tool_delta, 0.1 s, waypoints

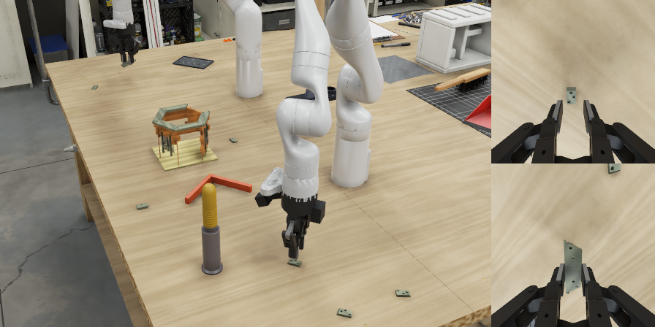R -465 749 2069, -1 100 0, -93 -1 36, 22. L 111 773 949, 0 100 0, 41 0 91, 30. Camera 827, 0 51 86, 100 0 0

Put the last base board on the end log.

R542449464500500484478 L500500500500500502500
